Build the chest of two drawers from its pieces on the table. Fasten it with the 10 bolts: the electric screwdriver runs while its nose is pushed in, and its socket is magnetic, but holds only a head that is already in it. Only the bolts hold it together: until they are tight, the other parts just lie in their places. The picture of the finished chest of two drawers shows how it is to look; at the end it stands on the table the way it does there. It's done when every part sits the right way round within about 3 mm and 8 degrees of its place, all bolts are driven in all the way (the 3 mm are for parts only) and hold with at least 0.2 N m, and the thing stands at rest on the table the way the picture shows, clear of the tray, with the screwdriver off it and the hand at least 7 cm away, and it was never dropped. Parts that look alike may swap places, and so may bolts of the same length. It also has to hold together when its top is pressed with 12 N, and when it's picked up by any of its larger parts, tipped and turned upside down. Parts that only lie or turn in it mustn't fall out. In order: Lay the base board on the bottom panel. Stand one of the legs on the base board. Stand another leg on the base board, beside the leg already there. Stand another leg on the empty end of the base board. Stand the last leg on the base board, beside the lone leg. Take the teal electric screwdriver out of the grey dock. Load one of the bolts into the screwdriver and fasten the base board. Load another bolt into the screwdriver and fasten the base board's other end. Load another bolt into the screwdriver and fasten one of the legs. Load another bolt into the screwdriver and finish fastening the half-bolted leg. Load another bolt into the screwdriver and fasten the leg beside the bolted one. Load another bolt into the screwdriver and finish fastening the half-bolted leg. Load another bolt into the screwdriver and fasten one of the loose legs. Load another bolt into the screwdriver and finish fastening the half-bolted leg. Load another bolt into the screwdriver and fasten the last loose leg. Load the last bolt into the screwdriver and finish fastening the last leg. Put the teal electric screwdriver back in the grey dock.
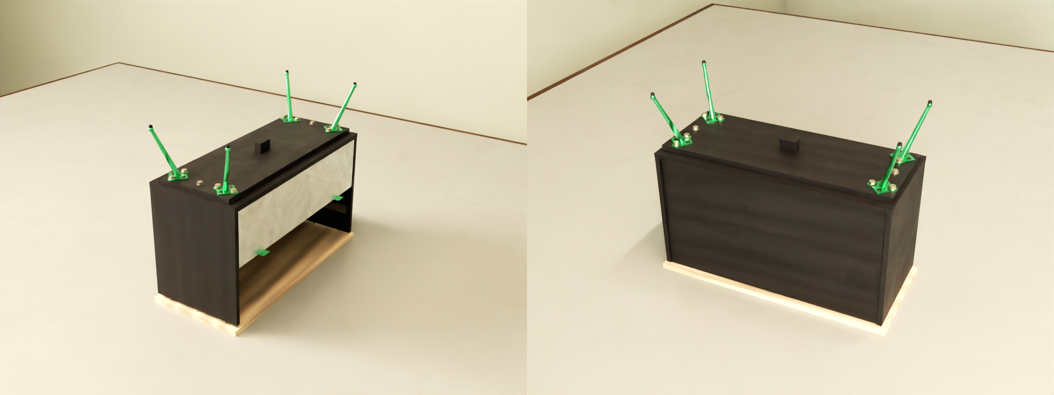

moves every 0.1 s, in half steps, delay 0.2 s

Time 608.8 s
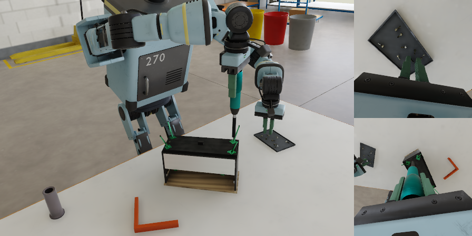C529 R537600451498600500451500413037e461550462 L585676519500600500411500545012e590618596

hold
hold
hold
R500498500
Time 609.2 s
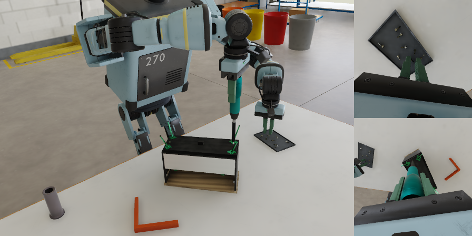C529 R537602452498600500451500413037e461551461 L585676519500600500411500545012e590618596

hold
hold
hold
hold
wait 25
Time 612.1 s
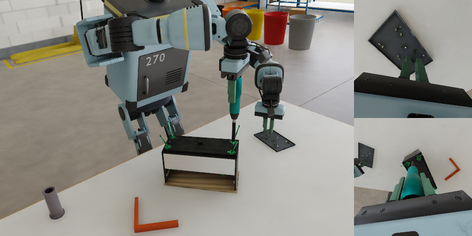C529 R537602452498600500451500413037e461551461 L585676519500600500411500545012e590618596

hold
hold
hold
hold
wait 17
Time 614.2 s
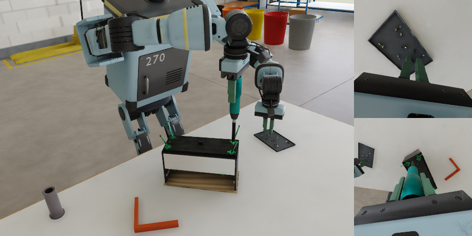C529 R537602452498600500451500413037e461551461 L585676519500600500411500545012e590618596

hold
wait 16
R500500500
R500506500 L498504498500502500500
R500510502 L497510495500504500500
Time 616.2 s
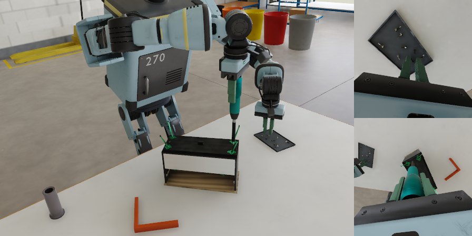C529 R537602452499600500451500413037e461551461 L585676519500600500411500545012e590618596

R500512502 L495516493500506500500
R500510502 L495518495502506500500
L498520498
R499500504 L500516498
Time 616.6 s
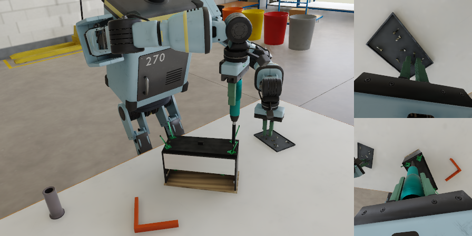C529 R537605452499600500451500413037e461552461 L584679517500600500413500548012e589619594

R499498506e500492502 L500512500
L500506500
R498498500
R497500497 L500504502500500500488
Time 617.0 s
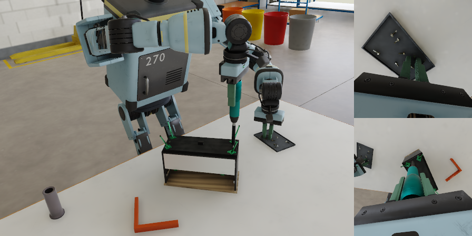C529 R536605452499600500451499413037e461551461 L584682517500600500413500549012e589620593

R497498493
R497498493
R500498498
R503498503
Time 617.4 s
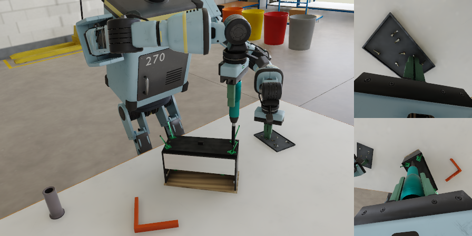C529 R536605451499600501452500413037e460552461 L584682517500600500413500549002e589620594

R507498506
R507496506
R502496502
R494496501
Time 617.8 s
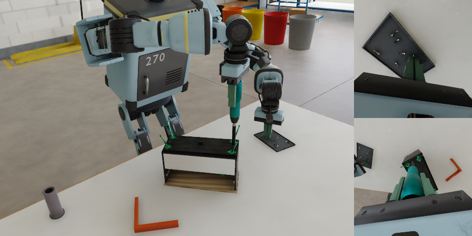C529 R537605452498600500451499413037e462552462 L584682517500600500413500549002e589620594

R490498500
R492498500
R498498498
R503498497
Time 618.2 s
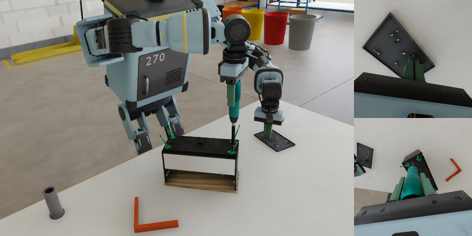C529 R536605452500600500451500413037e459552460 L584682517500600500413500549002e589620594

R507498497
R505498497
R502498500
R497498503
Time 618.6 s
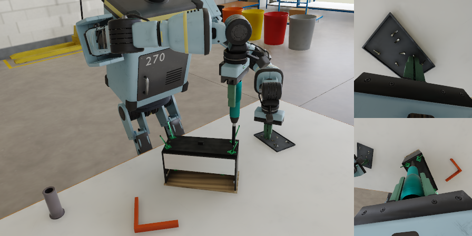C529 R537605451498600501451500413037e461552461 L584682517500600500413500549002e589620594

R496498507
R496496507
hold
R500498500
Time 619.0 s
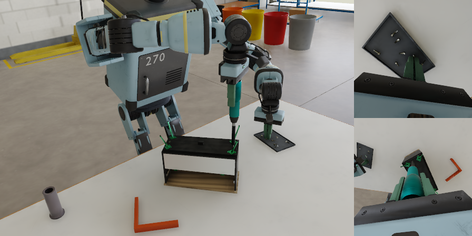C529 R536605452499600500451499413037e460551461 L584682517500600500413500549002e589620594

R501500496
hold
hold
hold
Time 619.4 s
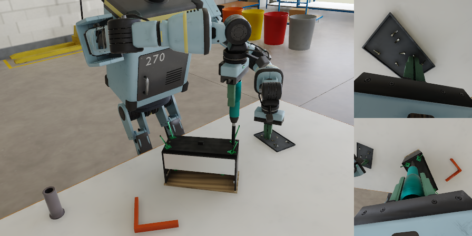C529 R536605452499600500451500413037e460552461 L584682517500600500413500549002e589620594

hold
hold
hold
hold
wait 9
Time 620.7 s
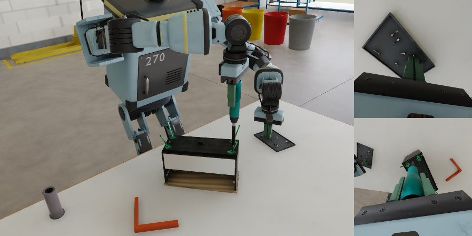C529 R536605452499600500451500413037e460552461 L584682517500600500413500549002e589620594

hold
hold
hold
hold
hold
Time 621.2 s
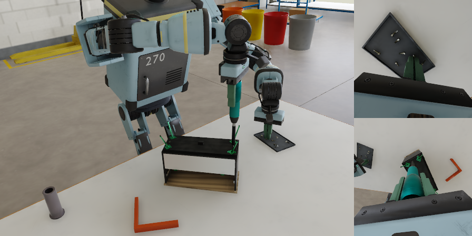C529 R536605452499600500451500413037e460552461 L584682517500600500413500549002e589620594

hold
R500498500
hold
hold
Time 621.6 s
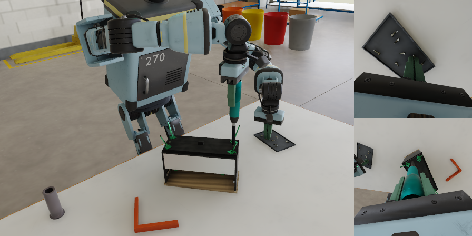C529 R536605452499600500451500413037e460552461 L584682517500600500413500549002e589620594

hold
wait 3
R500502500 L498496500
R500506502 L496486499500500500500
R500510502 L488468491496500501500
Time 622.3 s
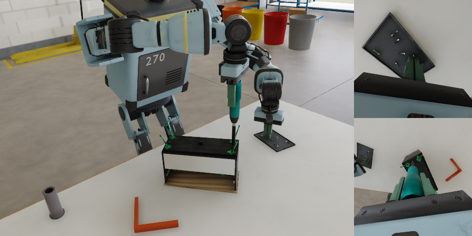C529 R536606452499600500451500413037e461552461 L584682517500600500413500549002e589620594

R498508502 L475456484491500504500
R498510502 L454454474486500509500
R498510500 L438456466481500512500
R500510500502500502500 L425456457479500512500
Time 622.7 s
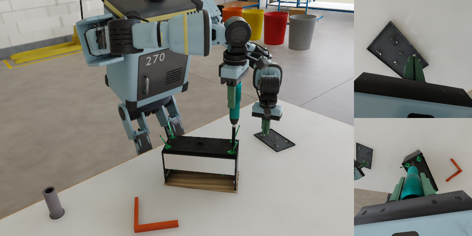C529 R536607452499600500451499413037e460552461 L578673514497600494413500549002e589619594

L421456450477500513500
L417454447477500513500e480522479
R498510500 L415450447477500513500
L413450449475500513500
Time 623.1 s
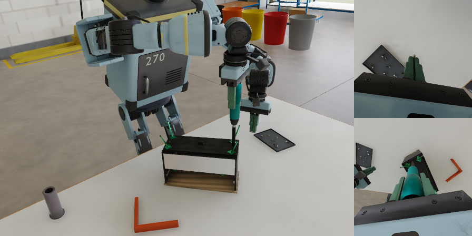C529 R537607452499600500451499413037e461553461 L561664504487597477413500549002e586622590

L415452447475500513500
L417454447476500515500
L417448447476500515500
L419450450475500513500
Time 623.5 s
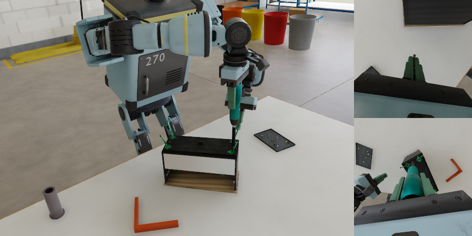C529 R537607452499600500451499413037e461553461 L543653492478589460413500549002e581625584

R496510499 L418454454475500513500
L415456455477500513500
R498508500 L414450453477500513500
L416448451475500513500
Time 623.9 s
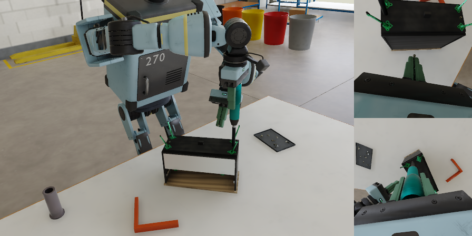C529 R536608452499600500451500413037e460553460 L525642482469578445413500549002e574629576

L420448452475500513500
R498510500 L428462456479500512500
L435480458484500509500
R498510500 L448508458489500506500
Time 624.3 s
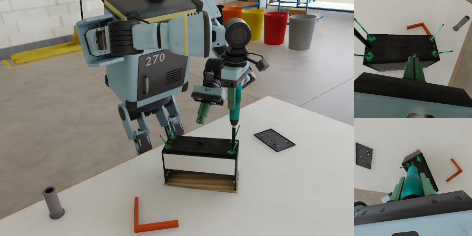C529 R536608452499600500451500413037e460553460 L507632472463564433413500549002e564631568

R498510500 L460532459493500505500
L475544464
L484544472
L492536482
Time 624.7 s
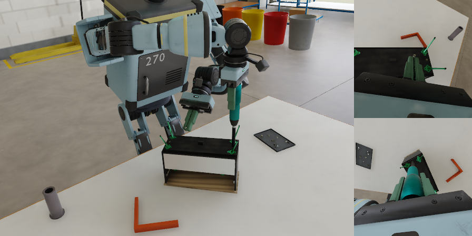C529 R536608452499600500451500413037e460553460 L498637463461559429413500549002e556634564

L498528491
L501518496
R498510502 L502510498
L500504498
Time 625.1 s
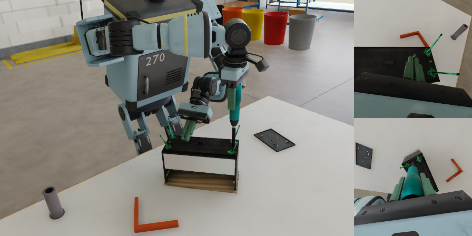C529 R536608452499600500451500413037e460553460 L497643461461559429413500549002e553635564

R498510500
hold
R498510500
R498510500
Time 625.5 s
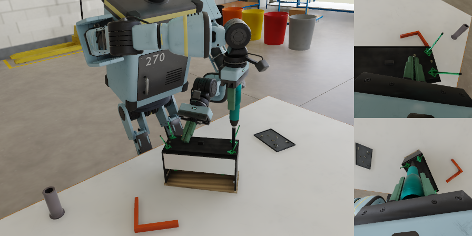C529 R536608452499600500451500413037e460553460 L497643461461558429413500549002e553635564

hold
R498510500
R498512500
hold
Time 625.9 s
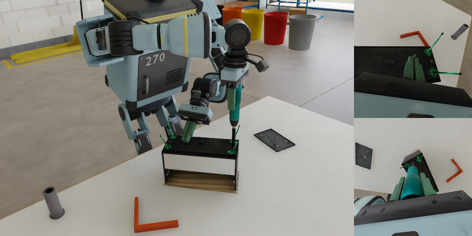C529 R536608452499600500451500413037e460553460 L497643461461558429413500549002e553635564

hold
hold
hold
hold
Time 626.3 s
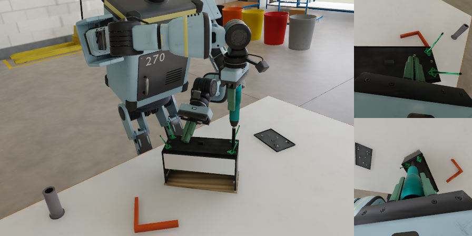C529 R536609452499600500451500413037e460554460 L497643461461558429413500549002e553635564

hold
hold
hold
hold
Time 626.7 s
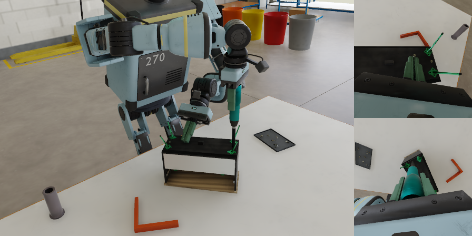C529 R536609452499600500452500413037e460554460 L497643461461558429413500549002e553635564

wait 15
L500508500
L500512502
hold
hold
hold
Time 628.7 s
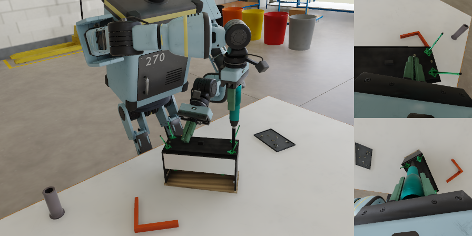C529 R536608452499600500451500413037e460553460 L497643461461557428413500549002e553635564

hold
hold
hold
hold
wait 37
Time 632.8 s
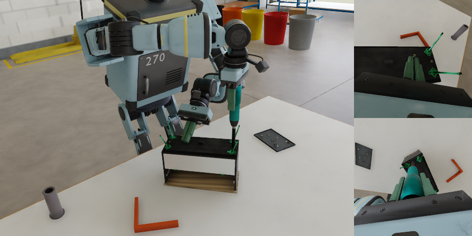C529 R536608452499600500451500413037e460554460 L497643461461557428413500548002e553635564

hold
hold
hold
hold
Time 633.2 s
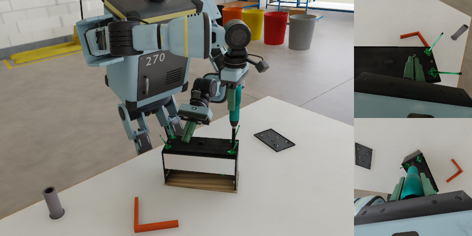C529 R536608452499600500451500413037e460554460 L497643461461557428413500549002e553635564

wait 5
R498496498
R498476498
R498454500
R496426501
R498422502 L499502504
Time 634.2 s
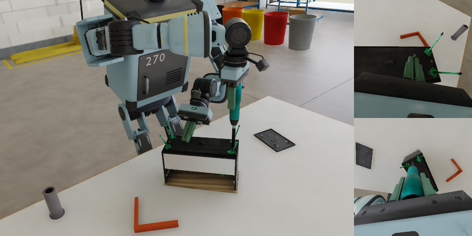C529 R536606452498600501451500413037e461551461 L497643461460557428413500549002e553635564

R502426500 L500488508
R502442498 L505470513
R500460498 L512460519
R500478500 L518462528
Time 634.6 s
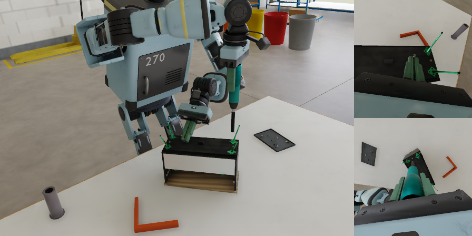C529 R536589452498600500451499413037e462544464 L497641462461559429413500549002e554635564

R500490500 L525464534502502498500
R500492500 L541472535505506497500
R500492502 L560482535505510495500
R501492504500500498500 L574490534508514493500
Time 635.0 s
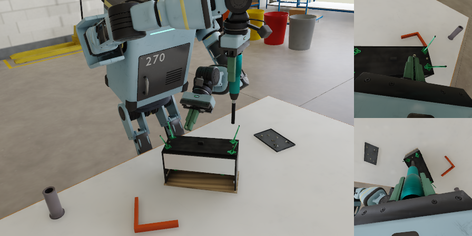C529 R536585451498600500451499413037e462543465 L502633468461560430413500549002e561633567

R501494504503500497500 L583496534510516492500
R498496510506500491500 L587498535510518492500
R496498518511500486500 L587498535510520492500
R495500525514500481500 L589500535510520492500
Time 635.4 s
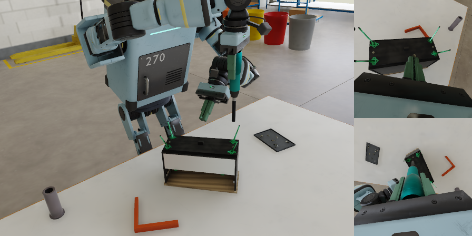C529 R536583452500600502451502413037e460543464 L518631476457566438419502558002e575626573

R493504531517500477500e447512470 L591500536509520494500
R491508535520500476500 L592502538509520494500
R491506535522500474500 L594500539509518494500
R495504534520500474500 L587496533508518493500
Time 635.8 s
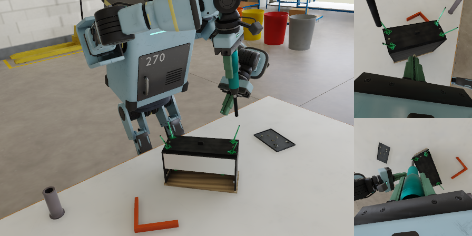C529 R535585458515598512453518414036e449546457 L538631484452572450429502570002e586619581

R497510534520500476500 L576500528508518493500
R496516536520500476500 L559502521507514495500
R498518536520500474500 L540504515505508497500
R501520535520500476500 L521504509502504498500
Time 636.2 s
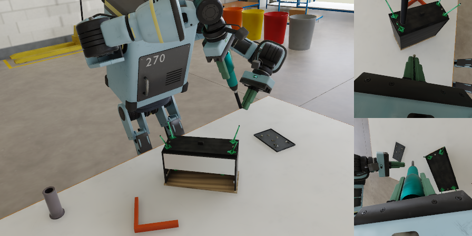C529 R534586466534590527459540418037e438553452 L556630491450577460439501579002e592613585

R503524531516498481500 L507502504
R509526526511498486500
R514528521506500491500
R513522515
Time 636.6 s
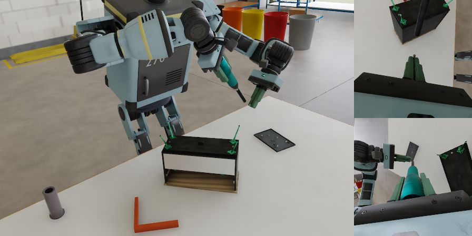C529 R534592473547580538467556424037e432562450 L560631492449578463441500581002e592612585

R510516508
hold
R502502502
L500498500
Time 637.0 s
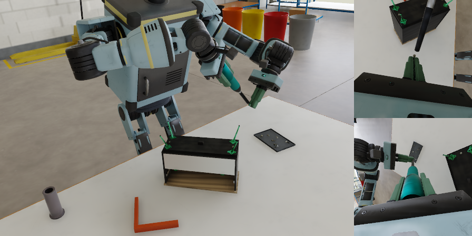C529 R537596476549578539468558425037e434564450 L560631492449578463441500581002e592612585

hold
hold
hold
hold
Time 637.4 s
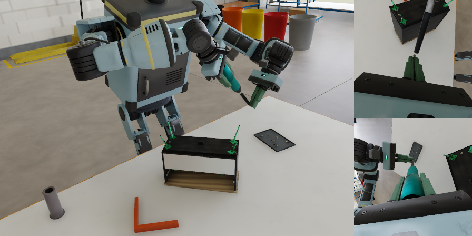C529 R537596476549578539468558425037e434564450 L560630492449578463441500581002e592612585

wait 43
R502504498
R506510501
R505510503
R505504503498498498500
R503500503493490492500
R502502502488480489500
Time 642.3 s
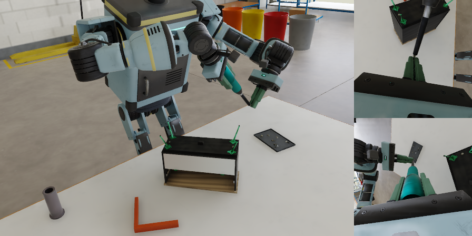C529 R538598476549578539468558425037e435565450 L560631492449578463441500581002e592612585

R498502500484476488500
R498500498483472486500
R501498496483472486500e502500502
R503498497483472486500 Le492504500
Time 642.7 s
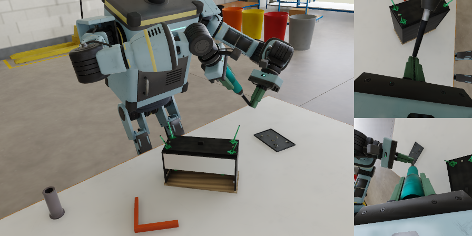C529 R539599477550578539485552416037e435567450 L560631492449578463441500581001e592612585

R502496500481472486500
R501502504481472486500
R499498504477470483500
R498500502478464481500
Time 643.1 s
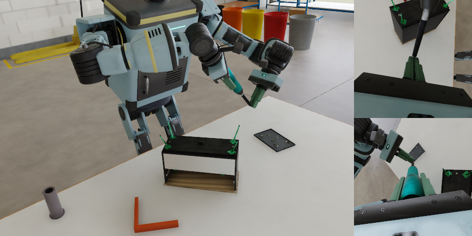C529 R539599476549578539509540409037e436567450 L560631492449578463441499581002e591613585

R498500498476458478500
R500500498472456478500
R502500498470454477500
R502500498470454477500
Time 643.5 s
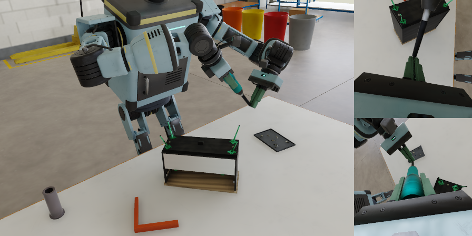C529 R539599476550578539539519410037e435570450 L560631492449578463441500581002e591613585

R500500498470454477500
R500500498471454475500
R500500500471454475500
R502498500470454477500
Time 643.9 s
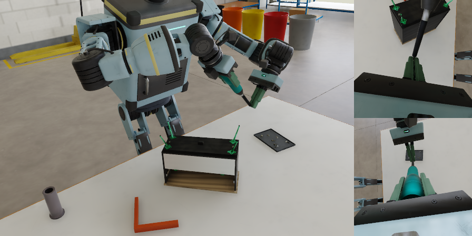C529 R539599476550578538569491428037e436572450 L560631492449578463441500581002e591613585

R502498500468452477500
R502498498469450475500e502504500
R500498498469450475500
R500498498472456478500
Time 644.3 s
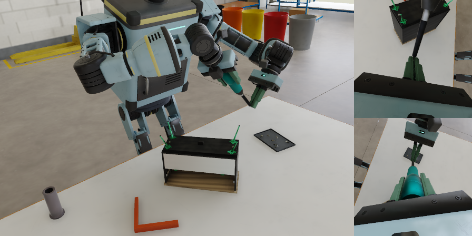C529 R539599476550578538585464462037e437574450 L560631492449578463441500581002e591613585

R500498500483476486500
hold
hold
R502500500500500500500
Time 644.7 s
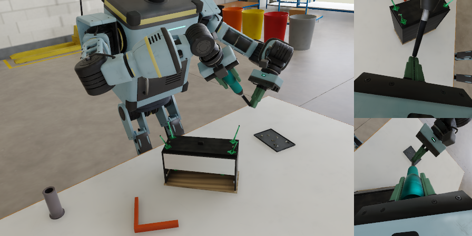C529 R539599476550578538586449491037e437575450 L560631492449578463441500581000e591613585

R502500500
R500498500
hold
hold
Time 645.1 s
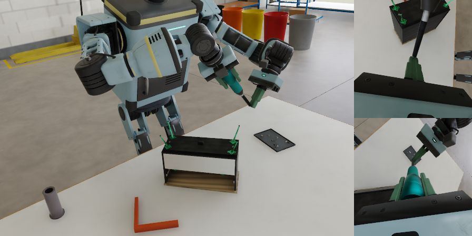C529 R540599476550578538586450492037e437575450 L560631492449578463441500581000e591613585

hold
hold
hold
hold
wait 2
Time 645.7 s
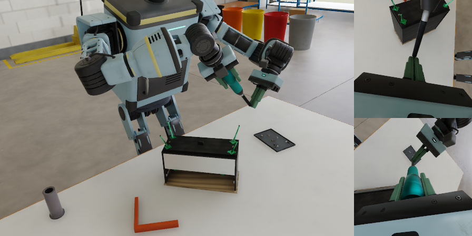C529 R539599476550578538586449491037e437575450 L560630492449578463441500581001e591613585

hold
hold
hold
hold
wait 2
